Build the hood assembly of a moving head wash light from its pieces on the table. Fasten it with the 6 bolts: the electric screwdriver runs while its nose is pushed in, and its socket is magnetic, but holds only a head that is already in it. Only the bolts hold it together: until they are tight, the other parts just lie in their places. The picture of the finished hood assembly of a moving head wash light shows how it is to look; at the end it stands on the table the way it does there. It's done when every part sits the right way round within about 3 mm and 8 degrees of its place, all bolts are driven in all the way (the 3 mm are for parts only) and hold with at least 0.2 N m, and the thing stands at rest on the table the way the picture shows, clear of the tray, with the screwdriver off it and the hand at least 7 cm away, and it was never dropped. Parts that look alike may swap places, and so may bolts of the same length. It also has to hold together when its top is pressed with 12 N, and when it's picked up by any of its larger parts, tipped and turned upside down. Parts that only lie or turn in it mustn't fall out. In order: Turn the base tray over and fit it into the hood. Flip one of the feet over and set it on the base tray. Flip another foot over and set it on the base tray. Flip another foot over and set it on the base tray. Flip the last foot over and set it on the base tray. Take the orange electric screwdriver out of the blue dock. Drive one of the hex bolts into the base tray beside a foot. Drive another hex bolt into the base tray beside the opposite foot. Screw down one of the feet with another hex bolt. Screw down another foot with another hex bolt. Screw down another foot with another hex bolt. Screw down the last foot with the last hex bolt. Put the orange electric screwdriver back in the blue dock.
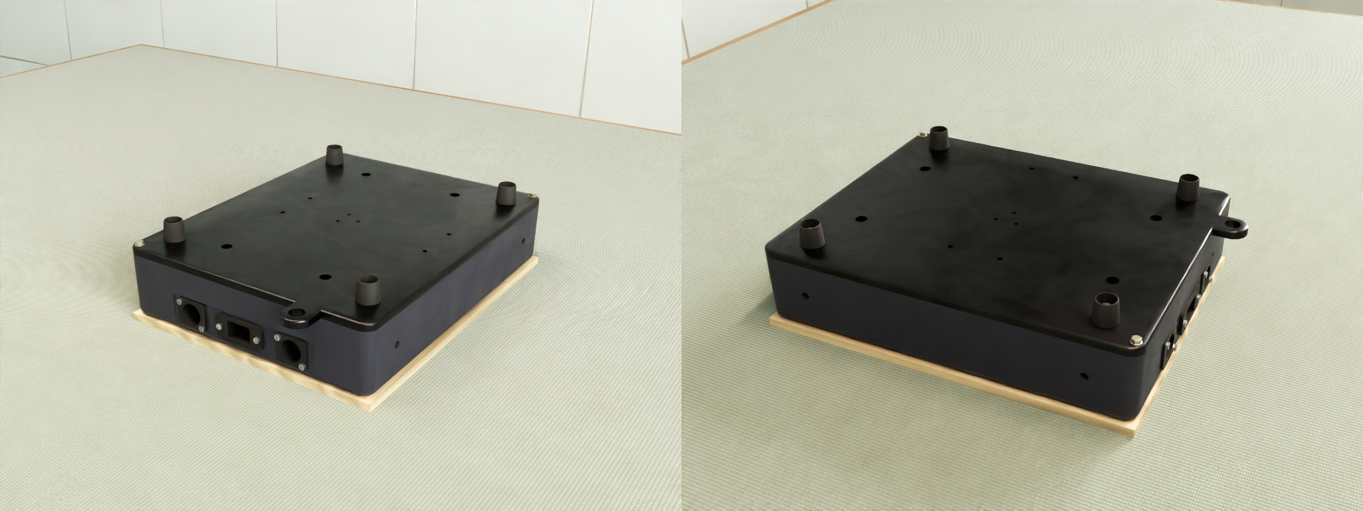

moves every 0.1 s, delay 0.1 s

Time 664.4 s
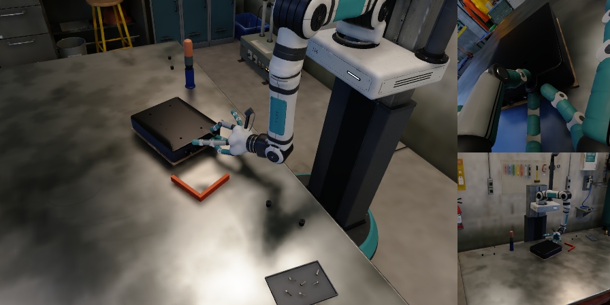C539 R492674486422523558519597486021t500481647i611464631m511514646r489515646l391465632e541557450

Ri501500499
hold
R501499500
R503499497
R505499493
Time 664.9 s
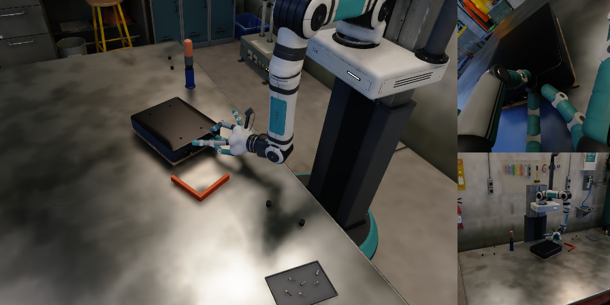C539 R493674486422523558519597486021t500481647i612464630m511515646r489515647l388464630e541557449

R507498491
R506496491
R504493491
R501491493
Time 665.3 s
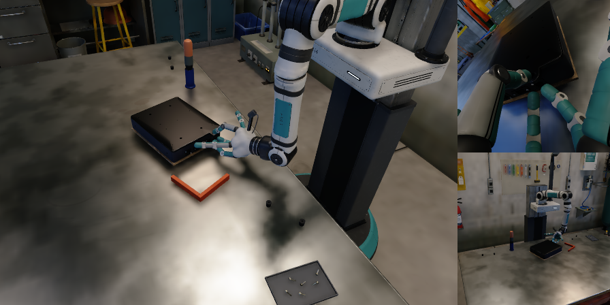C539 R495674482422523558519597486021t500481647i612464629m511515646r489515647l388464630e544557447

R499491495
R498493497
hold
hold
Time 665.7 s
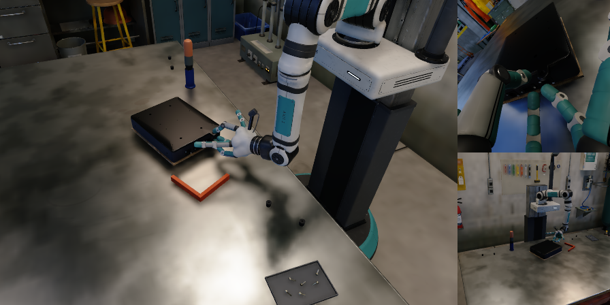C539 R495670479422523558519597486021t500481647i612464629m511515646r489515647l388464630e546554446

hold
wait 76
R500499502
R498498504
R496498505
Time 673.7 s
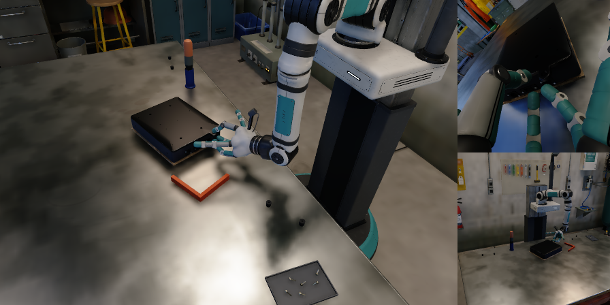C539 R494670479422523558519597486021t500481647i612464629m511515646r489515647l388464630e546554446

R496498505
R498499505
R498499505
R498499505
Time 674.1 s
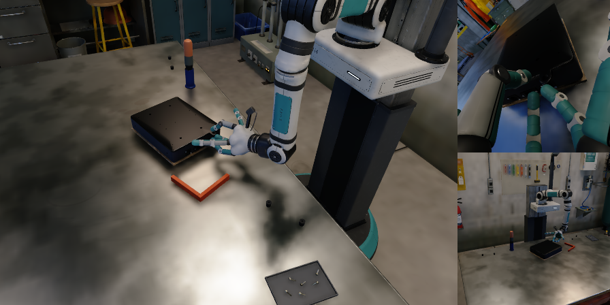C539 R493670481422523558519597486021t500481647i612464629m510515646r489515647l388464630e544553448

R497499504
R497499504m502500501
Rm503500502
hold
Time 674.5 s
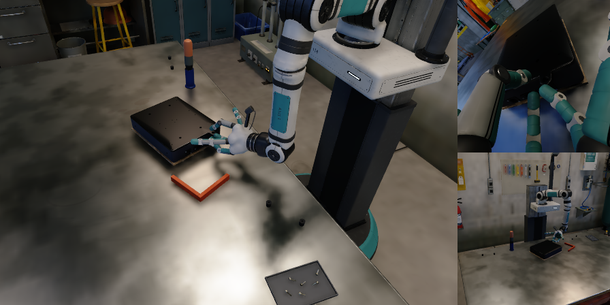C539 R492670482422524558519597486019t500481647i612464629m508513645r489515647l388464630e543553449

Rm505503503
Rm505504503
Rm506505504
R500500502
R502500500m507506504
R505499497
R510495491m507507504
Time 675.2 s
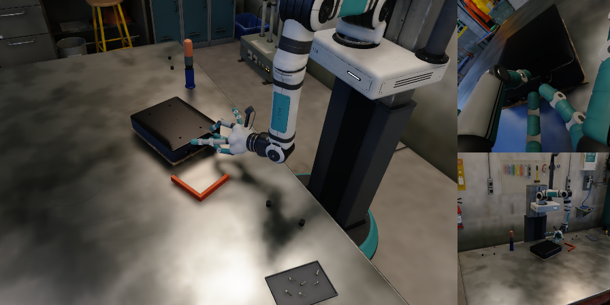C539 R492670481422523558519597486019t500481647i612464629m510513646r489515647l388464630e543553448

R513489487
R512488488m498499499
R508490492500500500500m496497498
R503494497m496497498
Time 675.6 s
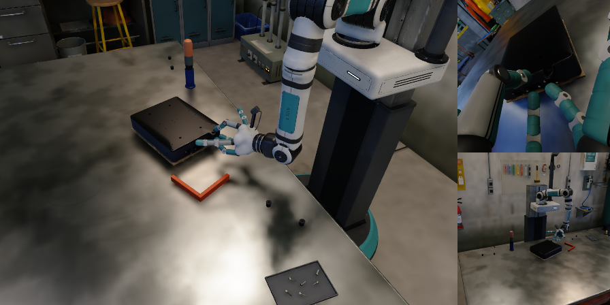C539 R497666476422523558519597486024t500481647i612464629m514518649r489515647l388464630e550549444

R501497500
Rm499499499
hold
hold
hold
